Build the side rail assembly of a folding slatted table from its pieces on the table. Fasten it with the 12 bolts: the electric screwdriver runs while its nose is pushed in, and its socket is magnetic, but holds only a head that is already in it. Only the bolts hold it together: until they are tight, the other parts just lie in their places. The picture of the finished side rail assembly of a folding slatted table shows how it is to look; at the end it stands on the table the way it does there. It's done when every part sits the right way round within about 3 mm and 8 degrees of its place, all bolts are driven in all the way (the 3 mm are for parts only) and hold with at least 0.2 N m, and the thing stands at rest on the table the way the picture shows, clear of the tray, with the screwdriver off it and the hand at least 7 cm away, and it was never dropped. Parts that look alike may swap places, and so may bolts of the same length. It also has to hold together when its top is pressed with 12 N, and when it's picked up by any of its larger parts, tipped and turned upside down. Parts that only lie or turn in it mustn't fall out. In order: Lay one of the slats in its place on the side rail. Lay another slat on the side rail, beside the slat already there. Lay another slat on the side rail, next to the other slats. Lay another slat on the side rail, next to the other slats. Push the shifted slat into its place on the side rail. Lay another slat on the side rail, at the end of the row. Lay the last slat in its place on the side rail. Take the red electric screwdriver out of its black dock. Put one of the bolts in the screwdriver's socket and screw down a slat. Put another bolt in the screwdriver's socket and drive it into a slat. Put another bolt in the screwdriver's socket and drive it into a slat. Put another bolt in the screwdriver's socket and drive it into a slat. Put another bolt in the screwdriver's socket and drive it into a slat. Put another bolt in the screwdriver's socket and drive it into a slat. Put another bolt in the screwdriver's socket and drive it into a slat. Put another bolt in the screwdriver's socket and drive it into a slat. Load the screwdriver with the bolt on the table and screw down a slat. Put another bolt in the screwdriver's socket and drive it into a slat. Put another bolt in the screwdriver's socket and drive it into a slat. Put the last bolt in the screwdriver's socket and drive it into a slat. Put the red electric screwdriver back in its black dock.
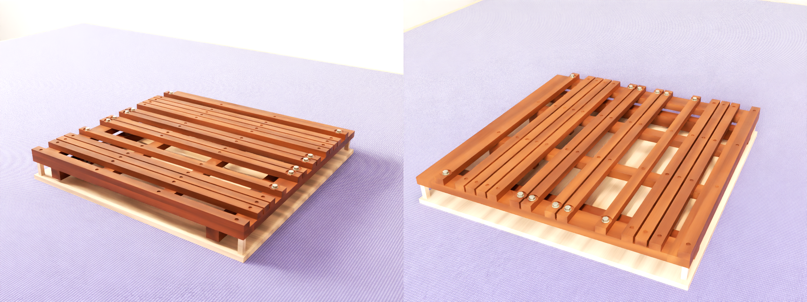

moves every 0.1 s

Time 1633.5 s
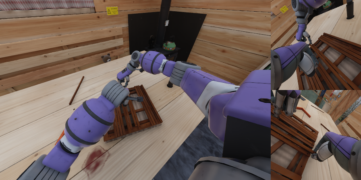C545 R480609372496600498405496471001t516534624i516556625m507545563r490543556e551553328 L487601327500600500504500400000t521456580i517452625m506456574r490460566e440579250 E463545

Rt501508498
hold
hold
hold
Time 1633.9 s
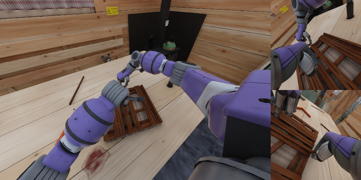C545 R480609372496600498405496471001t516534624i516556625m507545563r490543556e551553328 L487601327500600500504500400000t521456580i517452625m506456574r490460566e440579250 E463545

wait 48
Ri501493498
hold
hold
hold
Ri501492497
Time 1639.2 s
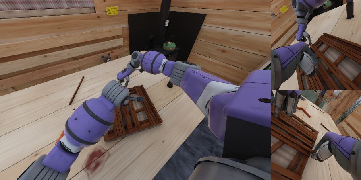C545 R480609372496600498405496471001t516535624i516557625m507545563r490543556e551553328 L487601327500600500504500400000t521456580i517452625m506456574r490460566e440579250 E463545

hold
hold
hold
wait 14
R499501499
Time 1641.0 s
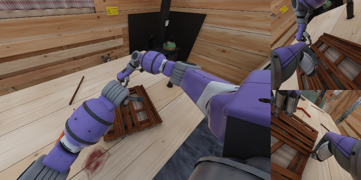C545 R480609372496600498405496471001t516534624i516556625m507545563r490543556e551553328 L487601327500600500504500400000t521456580i517452625m506456574r490460566e440579250 E463545

Re500497501
R499502499
R500502500
R500504499
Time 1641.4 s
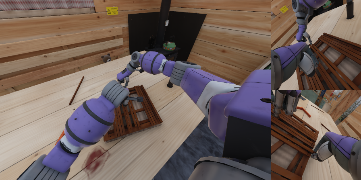C545 R479610372496600498404496471001t516534624i516556625m507545563r490543556e551552328 L487601327500600500504500400000t521456580i517452625m506456574r490460566e440579250 E463545

R500503499
R500502499
R500502500
Rt501506498i501494498
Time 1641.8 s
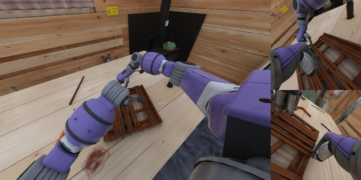C545 R479611372496600498405496471001t516534624i516556625m507545563r490543556e551553328 L487601327500600500504500400000t521456580i517452625m506456574r490460566e440579250 E463545

R501501500t500502499i500498499
Rt500499500i500501500
Rt500499500i500501500
hold
Rt500499500i500501500
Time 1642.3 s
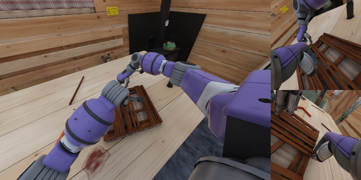C545 R480611372496600498405496471003t516533624i516558625m507545563r490543556e551553328 L487601327500600500504500400000t521456580i517452625m506456574r490460566e440579250 E463545

Rt500498500i499502500
hold
Rt500498500i499503500m500500502r500499501
Ri500503500m500499505r500499505
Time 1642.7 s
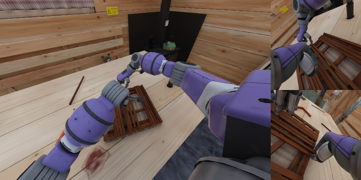C545 R480611372496600498405496471007t516531624i516560625m507545564r490542557e551553328 L487601327500600500504500400000t521456580i517452625m506456574r490460566e440579250 E463545

Ri500503500m500499504r500499505
Rm500499507r500499506
R499499500t499499500i499502500r500499505
R499496501i499502500m500500505r500499504
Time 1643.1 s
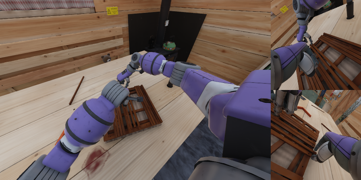C545 R479611372496600498405496471008t515530624i515564625m507543571r490540564e551553328 L487601327500600500504500400000t521456580i517452625m506456574r490460566e440579250 E463545

R500491502t500498500
R499487503i500501500m499500502r500500501
R498484504t500499500
R497482505r500500501
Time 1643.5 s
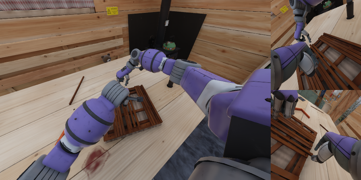C545 R479605373496600498405496471010t515529624i515565625m506543574r490540566e550551329 L487601327500600500504500400000t521456580i517452625m506456574r490460566e440579250 E463545

R498483505
R499489503
hold
hold
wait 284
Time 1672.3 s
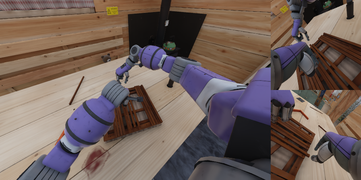C545 R479602374496600498405496471010t515528624i515565625m506543574r490540566e549549330 L487601327500600500504500400000t521456580i517452625m506456574r490460566e440579250 E463545

L501502498e497498500
L504504492e492497499
L507507486e490499497
L508509482
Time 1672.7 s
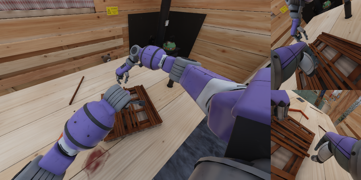C545 R479602374496600498405496471010t515528624i515565625m506543574r490540566e549549330 L489603323500600500504500400000t521456580i517452625m506456574r490460566e438579250 E463545

L508510481
L509510482
L507510486
L504509492
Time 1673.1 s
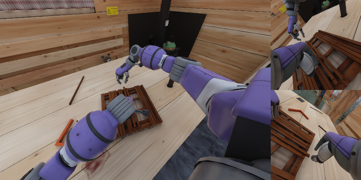C545 R479601374496600498405496471010t515528624i515565625m506543574r490540566e549549330 L492607317500600500504500400000t521456580i517452625m506456574r490460566e438582246 E463545

L501507497
hold
hold
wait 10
L500501500
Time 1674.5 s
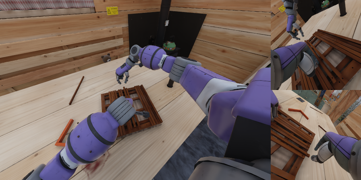C545 R479601374496600498405496471010t515528624i515565625m506543574r490540566e550549330 L492608316500600500504500400000t521456580i517452625m506456574r490460566e438583245 E463545

L500502501
L500503501
L500502501
hold
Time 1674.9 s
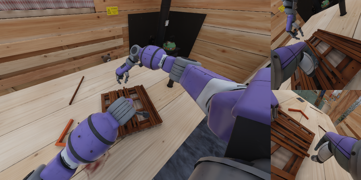C545 R479601374496600498405496471010t515528624i515565625m506543574r490540566e550549330 L492609317500600500504500400000t521456580i517452625m506456574r490460566e438583245 E463545

L501501501
hold
hold
L501501500
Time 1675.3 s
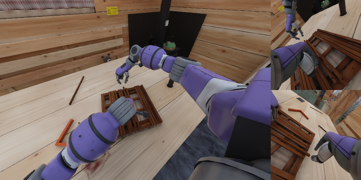C545 R479601374496600498405496471010t515528624i515565625m506543574r490540566e550549330 L493610317500600500504500400000t521456580i517452624m506456574r490460566e438583245 E463545

hold
hold
L501501501i500499500
hold
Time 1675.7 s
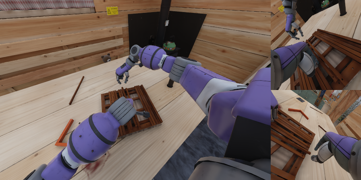C545 R479601374496600498405496471010t515528624i515565625m506543574r490540566e550549330 L493610317500600500504500400000t521456580i517453624m506456574r490460566e439583245 E463545

L500498500
L499494500
L499489500i500498501
L500486500i499496501e498493507
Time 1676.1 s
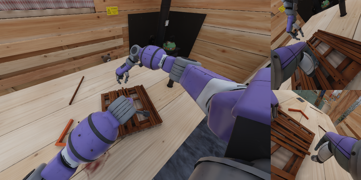C545 R479601374496600498405496471011t515528624i515565625m506543574r490540566e549549330 L493608317500600500504500400000t521456580i518455623m506456574r490460566e438583246 E463545

L501485500i500498501
L501487500i499498501
L500491500i500498501
hold
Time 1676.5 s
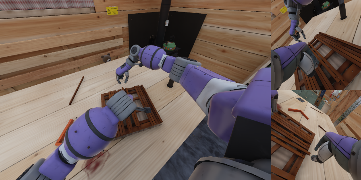C545 R479601374496600498405496471011t515528624i515565625m506543574r490540566e550549330 L493602317500600500504500400000t521456580i517454624m506456574r490460566e438580248 E463545

hold
hold
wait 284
R499502499t500499500i500501500
R498508496500499500500
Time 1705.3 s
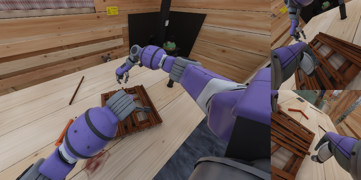C545 R479601374496600498405496471011t515528624i515565625m506543574r490540566e550549330 L493602317500600500504500400000t521456580i518452624m506456574r490460566e438580248 E463545

R496514494500498500500
R496517493
R497516495500499500500
R498512497
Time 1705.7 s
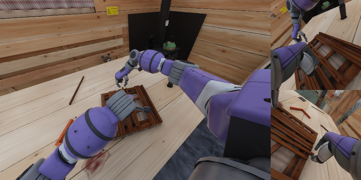C545 R477608371496600498405496469012t515528624i515566625m506543574r490540566e549552329 L493602317500600500504500400000t521456580i518452624m506456574r490460566e438580248 E463545

R499509499
R500508500
R501506500
R500503500
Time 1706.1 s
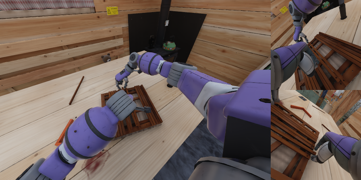C545 R477611371496600498405496468012t515528624i515566625m506543574r490540566e548553328 L493602317500600500504500400000t521456580i518452624m506456574r490460566e438580248 E463545

hold
R500500500
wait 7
Rt500502500i500498500
Rt500504499i500497499r500500499
Rt501509498i501493498m501500497r500500497
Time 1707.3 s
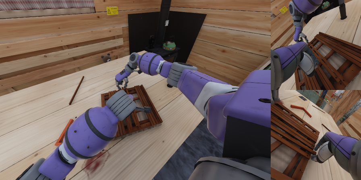C545 R477611371496600498405496468008t515530624i515564625m506543574r490540566e548553328 L493602317500600500504500400000t521456580i518452624m506456574r490460566e438580248 E463545

Rt501509498i501493498
Rm500500497r500500497
Rm500500497r500500497
Ri501497500m500500497r500500497
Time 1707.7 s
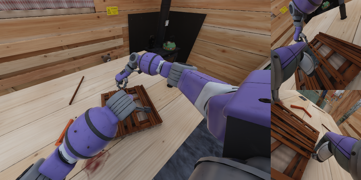C545 R477611371496600498405496468001t516536623i516559624m506543570r490540562e548553328 L493602317500600500504500400000t521456580i518452624m506456574r490460566e438580248 E463545

Rt500503499m500500497r500500497
Ri501496499m500500497r500500497
Rt500504499i500496499m500500497
Rm500500497r500501498
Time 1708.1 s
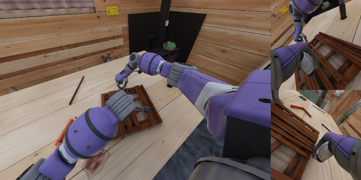C545 R477611371496600498405496468000t516537622i516557624m506543566r490540558e548553328 L493602317500600500504500400000t521456580i518452624m506456574r490460566e438580248 E463545

Rm500500497r500501498
Ri500497500m500501498
Rr500501499
Rt500503499i501497499m500502499
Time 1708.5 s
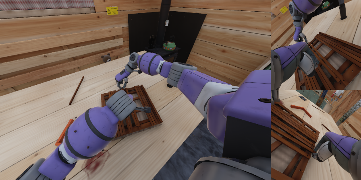C545 R477611371496600498405496468000t516538623i516557624m506544563r490542557e548553328 L493602317500600500504500400000t521456580i518452624m506456574r490460566e438580248 E463545

Rt500504499i501496498r499501499
Ri501496499r499501499
hold
hold
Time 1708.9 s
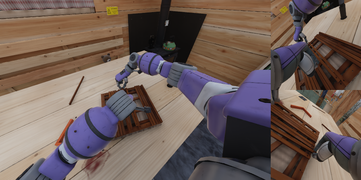C545 R477611371496600498405496468000t516538623i517556624m506545563r489543556e548553328 L493602317500600500504500400000t521456580i518452624m506456574r490460566e438580248 E463545

Rt500504499
hold
hold
Rt500505499i500495498
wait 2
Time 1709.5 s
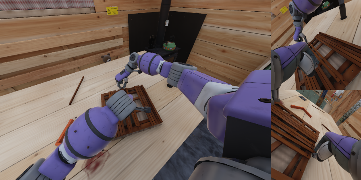C545 R477611371496600498405496468000t515538623i516556624m506545563r489543556e548553328 L493602317500600500504500400000t521456580i518452624m506456574r490460566e438580248 E463545

Rt501505499
hold
hold
hold
Rt501506498
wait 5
R500499501
R500498501
R500497500
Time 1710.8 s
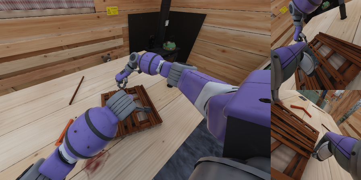C545 R477611371496600498405496468000t516539623i516556624m506545563r489543556e548553328 L493602317500600500504500400000t521456580i518452624m506456574r490460566e438580248 E463545

R502497500
R503498501
R503499501e503496501
R503499500
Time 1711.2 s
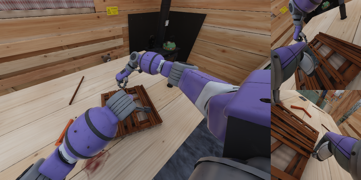C545 R478610371496600498405496468000t516539623i516556624m506545563r489543556e549552328 L493602317500600500504500400000t521456580i518452624m506456574r490460566e438580248 E463545

R503499500
R503501500
R503501500
hold
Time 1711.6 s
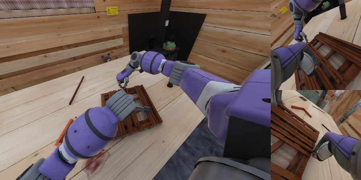C545 R479610371496600498405496468000t516539623i516556624m506545563r489543556e550552328 L493602317500600500504500400000t521456580i518452624m506456574r490460566e438580248 E463545

R501501500
hold
R500501499
R500501499t500505499
